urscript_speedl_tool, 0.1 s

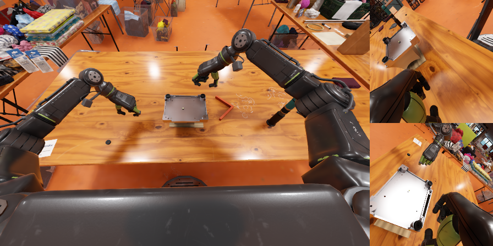R 93 405 448, 0 100 -1, -99 0 14, 21, tips 17 21 106, 17 72 107, 6 43 74, -10 41 66, -22 39 60. L -280 517 362, -14 99 -3, -99 -14 7, 22, tips 17 -21 106, 17 -73 107, 7 -44 74, -10 -41 65, -21 -39 60. Base. Head -1 58. Camera 602, 0 85 52, 100 0 0

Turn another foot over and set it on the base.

speedl(in_tool([0.000, 0.000, 0.000, 0.00, 0.00, 0.00]), a=5) # right
rq_move(198) # right
set_thumb([0.000, 0.000, 0.000]) # right
set_index([0.000, 0.000, 0.000]) # right
set_middle([0.000, 0.000, 0.000]) # right
set_ring([0.000, 0.000, 0.000]) # right
set_little([0.000, 0.000, 0.000]) # right
speedl(in_tool([0.145, 0.130, 0.091, 0.14, -0.04, 0.64]), a=5) # left
rq_move(199) # left
set_thumb([0.000, 0.000, 0.000]) # left
set_index([0.000, 0.000, 0.000]) # left
set_middle([0.000, 0.000, 0.000]) # left
set_ring([0.000, 0.000, 0.000]) # left
set_little([0.000, 0.000, 0.000]) # left
set_base([0.000, 0.000, 0.00])
set_head([0.00, 0.00])
